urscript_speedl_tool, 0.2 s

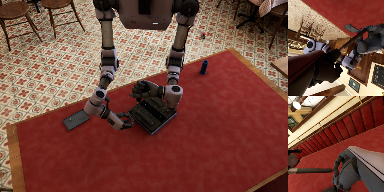R -57 1005 664, 81 44 38, 34 16 -93, 0, tips 15 40 108, 21 50 109, 5 43 70, -11 41 62, -27 38 56. L -64 841 720, -82 -43 -38, 56 -44 -70, 0, tips 35 -64 103, 21 -39 67, 5 -38 67, -11 -33 63, -26 -31 60. Base. Camera 1205, 0 77 64, 100 0 0

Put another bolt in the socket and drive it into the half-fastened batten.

speedl(in_tool([0.002, 0.001, -0.001, 0.00, 0.00, 0.00]), a=5) # right
rq_move(255) # right
set_thumb([0.000, 0.000, 0.000]) # right
set_index([0.000, 0.000, 0.000]) # right
set_middle([0.000, 0.000, 0.000]) # right
set_ring([0.000, 0.000, 0.000]) # right
set_little([0.000, 0.000, 0.000]) # right
speedl(in_tool([0.000, 0.000, 0.000, 0.00, 0.00, 0.00]), a=5) # left
rq_move(255) # left
set_thumb([0.000, 0.000, 0.000]) # left
set_index([0.000, 0.000, 0.000]) # left
set_middle([0.000, 0.000, 0.005]) # left
set_ring([0.000, 0.000, 0.000]) # left
set_little([0.000, 0.000, 0.000]) # left
set_base([0.000, 0.000, 0.00])
